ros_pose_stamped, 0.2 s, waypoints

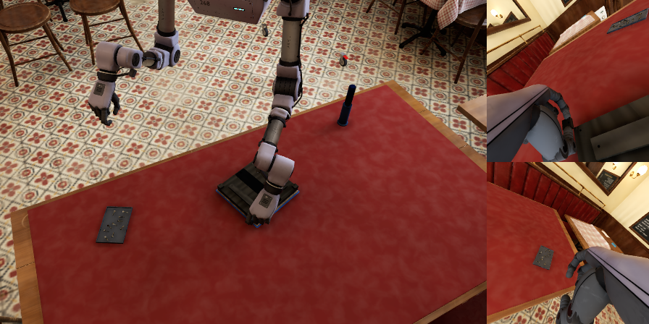R 440 -290 273, 0 0 -100, 100 0 0, 17, tips 15 24 108, 23 69 109, 5 43 74, -11 40 66, -27 38 59. L 526 280 41, 4 -1 -100, -96 27 -4, 3, tips 15 -34 108, 22 -61 109, 5 -45 63, -12 -43 56, -28 -40 51. Base. Camera 1200 464 1205, -60 -21 -77, -33 94 0
right_pose: {position: {x: 0.4401, y: -0.2897, z: 0.2733}, orientation: {x: -0.708, y: -0.707, z: -0.001, w: 0.000}}
right_gripper: {position: 0.0173}
right_thumb: {thumb_x: 0.0153, thumb_y: 0.0239, thumb_z: 0.1082}
right_index: {index_x: 0.0229, index_y: 0.0691, index_z: 0.1092}
right_middle: {middle_x: 0.0050, middle_y: 0.0433, middle_z: 0.0740}
right_ring: {ring_x: -0.0113, ring_y: 0.0401, ring_z: 0.0657}
right_little: {little_x: -0.0271, little_y: 0.0378, little_z: 0.0593}
left_pose: {position: {x: 0.5256, y: 0.2802, z: 0.0410}, orientation: {x: -0.602, y: 0.798, z: -0.015, w: 0.011}}
left_gripper: {position: 0.0035}
left_thumb: {thumb_x: 0.0155, thumb_y: -0.0341, thumb_z: 0.1079}
left_index: {index_x: 0.0221, index_y: -0.0606, index_z: 0.1093}
left_middle: {middle_x: 0.0050, middle_y: -0.0447, middle_z: 0.0627}
left_ring: {ring_x: -0.0118, ring_y: -0.0433, ring_z: 0.0556}
left_little: {little_x: -0.0278, little_y: -0.0404, little_z: 0.0508}
base: {forward: 0.0000, left: 0.0000, turn_left: 0.000}

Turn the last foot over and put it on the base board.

right_gripper: {position: 0.0174}
right_thumb: {thumb_x: 0.0151, thumb_y: 0.0237, thumb_z: 0.1081}
right_index: {index_x: 0.0231, index_y: 0.0695, index_z: 0.1092}
right_middle: {middle_x: 0.0050, middle_y: 0.0437, middle_z: 0.0737}
right_ring: {ring_x: -0.0115, ring_y: 0.0403, ring_z: 0.0653}
right_little: {little_x: -0.0274, little_y: 0.0378, little_z: 0.0586}
left_pose: {position: {x: 0.5246, y: 0.2799, z: 0.0405}, orientation: {x: -0.602, y: 0.799, z: -0.015, w: 0.011}}
left_gripper: {position: 0.0000}
left_thumb: {thumb_x: 0.0179, thumb_y: -0.0461, thumb_z: 0.1019}
left_index: {index_x: 0.0211, index_y: -0.0487, index_z: 0.1023}
left_middle: {middle_x: 0.0050, middle_y: -0.0439, middle_z: 0.0633}
left_ring: {ring_x: -0.0116, ring_y: -0.0434, ring_z: 0.0556}
left_little: {little_x: -0.0274, little_y: -0.0397, little_z: 0.0506}
base: {forward: 0.0001, left: 0.0002, turn_left: 0.000}
